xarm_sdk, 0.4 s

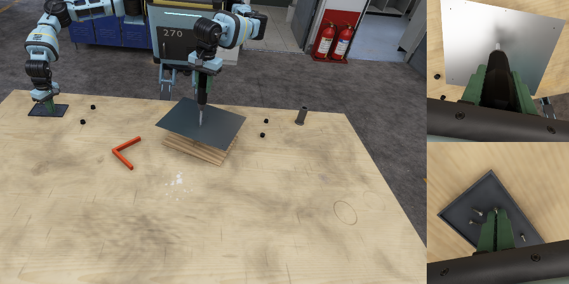R 458 -570 16, 0 0 -100, 93 -36 0, 2. L 623 105 291, -1 0 -100, -47 -88 0, 33. Base. Camera 1556 76 837, -75 7 -65, 2 100 10
right.set_servo_cartesian([457.9, -570.4, 15.7, -179.9, -0.1, 68.6])
right.set_gripper_position(13)
left.set_servo_cartesian([623.5, 105.4, 291.2, -180.0, 0.4, -28.2])
left.set_gripper_position(257)
base.move(0.0, 0.0, 0.0)

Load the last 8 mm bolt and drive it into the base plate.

right.set_servo_cartesian([458.0, -549.6, 39.3, -179.9, -3.1, 68.9])
right.set_gripper_position(0)
left.set_servo_cartesian([614.7, 90.8, 312.5, -182.0, 0.1, -28.2])
left.set_gripper_position(0)
base.move(0.0, 0.1, 0.0)
